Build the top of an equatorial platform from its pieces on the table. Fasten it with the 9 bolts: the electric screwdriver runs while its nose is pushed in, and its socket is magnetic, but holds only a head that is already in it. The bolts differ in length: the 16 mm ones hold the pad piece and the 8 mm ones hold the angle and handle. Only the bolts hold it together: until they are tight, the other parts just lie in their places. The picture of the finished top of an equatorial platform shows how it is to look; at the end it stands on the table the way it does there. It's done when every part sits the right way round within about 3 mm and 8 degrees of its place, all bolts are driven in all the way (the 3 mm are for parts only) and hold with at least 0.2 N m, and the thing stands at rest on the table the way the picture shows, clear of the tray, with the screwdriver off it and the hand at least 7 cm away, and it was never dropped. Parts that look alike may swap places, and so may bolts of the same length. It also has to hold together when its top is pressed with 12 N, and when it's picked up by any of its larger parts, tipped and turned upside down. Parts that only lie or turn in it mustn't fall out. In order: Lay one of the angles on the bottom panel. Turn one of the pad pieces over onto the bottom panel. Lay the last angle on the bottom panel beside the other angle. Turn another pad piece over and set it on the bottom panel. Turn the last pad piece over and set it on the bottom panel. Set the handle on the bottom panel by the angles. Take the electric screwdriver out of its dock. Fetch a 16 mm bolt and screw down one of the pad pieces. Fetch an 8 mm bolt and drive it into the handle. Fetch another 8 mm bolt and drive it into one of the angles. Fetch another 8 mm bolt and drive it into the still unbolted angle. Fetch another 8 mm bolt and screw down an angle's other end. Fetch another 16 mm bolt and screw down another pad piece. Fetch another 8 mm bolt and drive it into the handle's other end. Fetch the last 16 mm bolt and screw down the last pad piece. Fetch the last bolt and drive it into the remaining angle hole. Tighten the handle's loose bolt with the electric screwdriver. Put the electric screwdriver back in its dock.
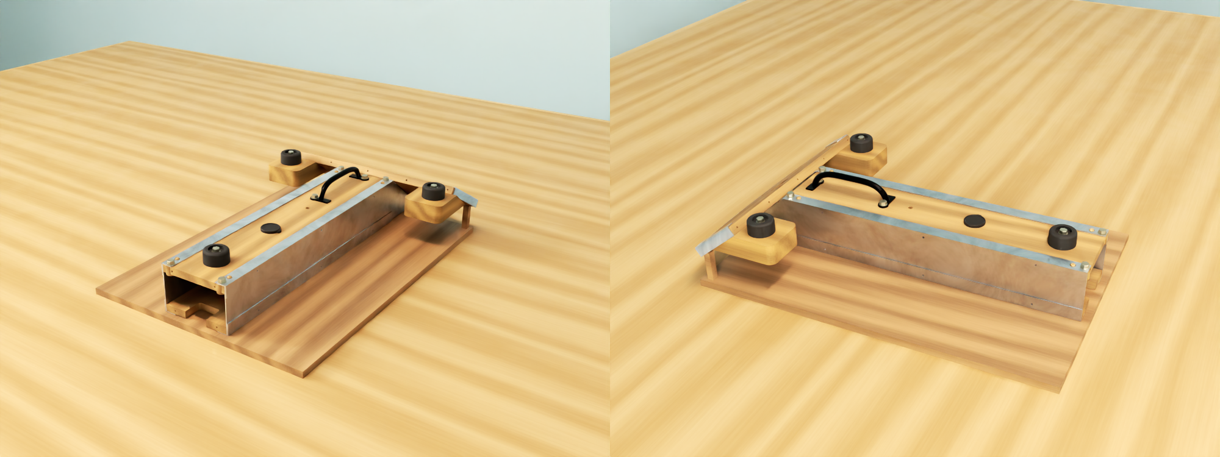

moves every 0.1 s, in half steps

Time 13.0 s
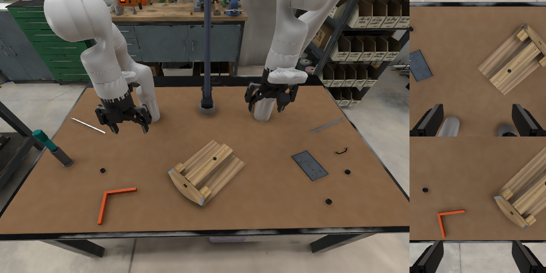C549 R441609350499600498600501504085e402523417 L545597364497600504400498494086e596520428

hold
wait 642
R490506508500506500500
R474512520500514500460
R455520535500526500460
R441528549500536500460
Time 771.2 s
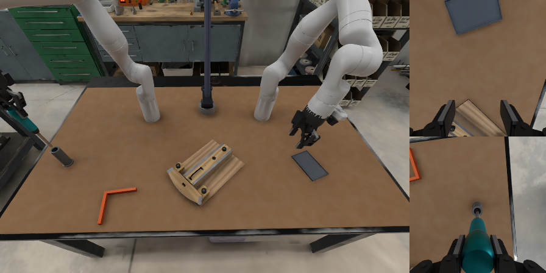C549 R334611372500600494400501508034e405524413 L589634361484599496512498401060e610520433

hold
hold
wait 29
R500500500
R500508500
R502520498
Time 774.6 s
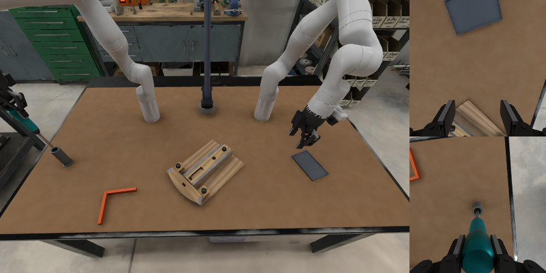C549 R334613372500600494400501508034e405524413 L589634361484599496512498401060e610520433

R502534498e502504488
R500542498
R498552500
R498558500
R500562500
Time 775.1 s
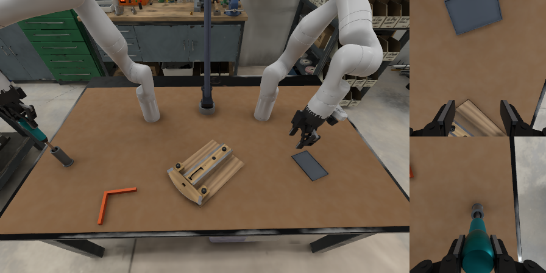C549 R334626372500600494400501508034e404526410 L589634361484599496512498401060e610520433

R500560500
R502554502
R500544502498500500500
R500530500
R500522502
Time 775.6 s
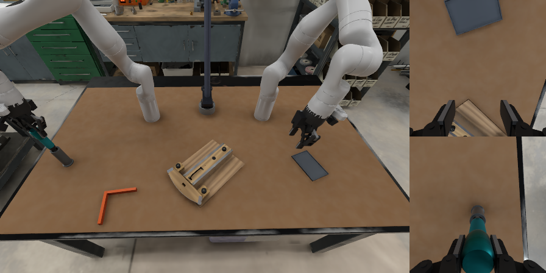C549 R334639372501600493400501508034e402528406 L589634361484599496512498401060e610520433

R500514500e502506488
R500512500
R500510500
R500508500
R500504500
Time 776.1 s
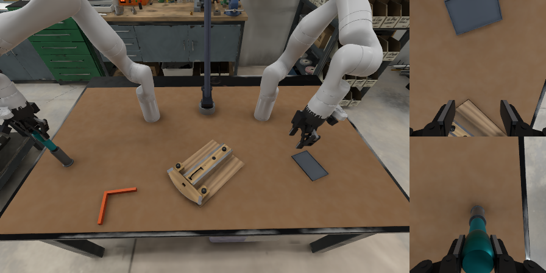C549 R334642372500600493400501508034e402529404 L589634361484599496512498401060e610520433

hold
hold
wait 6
R500502500500500500528
hold
hold
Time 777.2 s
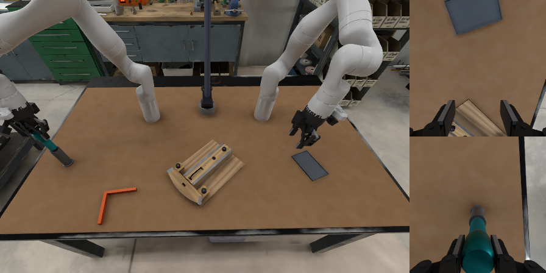C549 R334642372500600494400501508044e402529404 L589634361484599496512498401060e610520433

R500500500
hold
hold
hold
hold
R500490500
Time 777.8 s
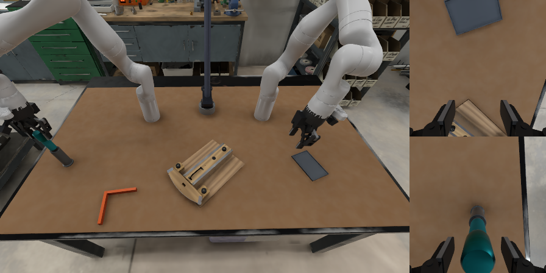C549 R334642372500600494400501508062e402529404 L589634361484599496512498401060e610520433

R502472502
R500452504
R500442506
R500442504
R502454502
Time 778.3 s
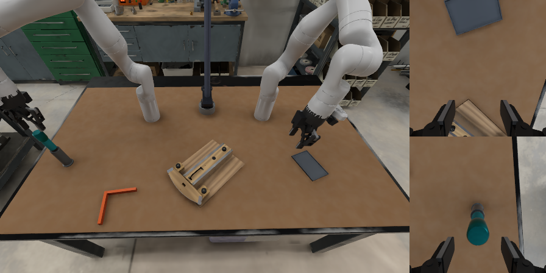C549 R334629373500600493400501508062e404526409 L589634361484599496512498401060e610520433

R500472502
hold
hold
R500500500
hold
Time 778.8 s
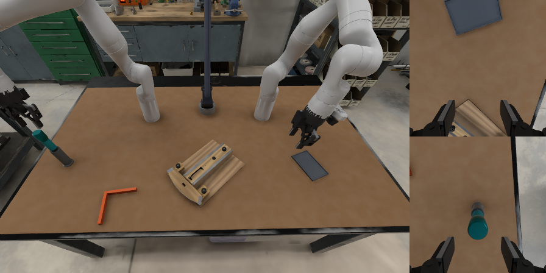C549 R334627373500600493400501508062e404526410 L589634361484599496512498401060e610520433

hold
hold
hold
hold
hold
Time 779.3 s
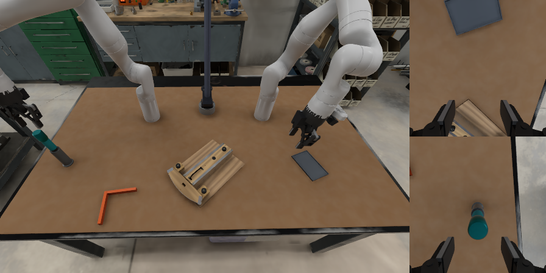C549 R334627373500600494400501508062e404526410 L589634361484599496512498401060e610520433

done
